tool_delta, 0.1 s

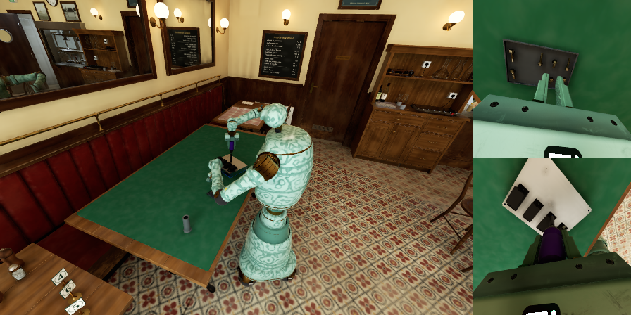R -9 777 1445, 0 100 0, 99 0 14, 37. L -110 948 1116, 0 100 0, -74 0 67, 15. Base. Camera 996, 2 52 86, 100 -4 0

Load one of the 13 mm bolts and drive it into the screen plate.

R500499501500500500490 L502500502500500499500 B500500500
